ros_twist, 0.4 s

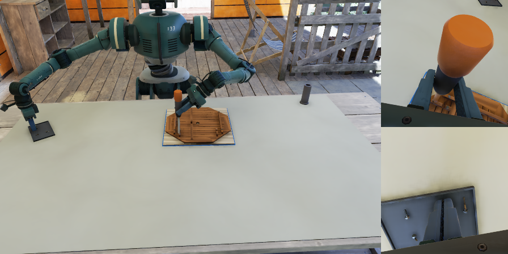R 396 -624 15, 0 0 -100, -83 -56 0, 2. L 512 85 154, 13 -79 -59, -98 -17 1, 29. Base. Camera 1610 95 793, -83 3 -55, 5 100 -1

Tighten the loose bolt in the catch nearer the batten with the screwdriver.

right_twist: {linear: {x: 0.000, y: 0.000, z: 0.000}, angular: {x: 0.00, y: 0.00, z: 0.00}}
right_gripper: {position: 0.000}
left_twist: {linear: {x: 0.005, y: 0.001, z: 0.000}, angular: {x: 0.00, y: 0.00, z: 0.00}}
left_gripper: {position: 0.000}
cmd_vel: {linear: {x: 0.000, y: 0.000}, angular: {z: 0.000}}
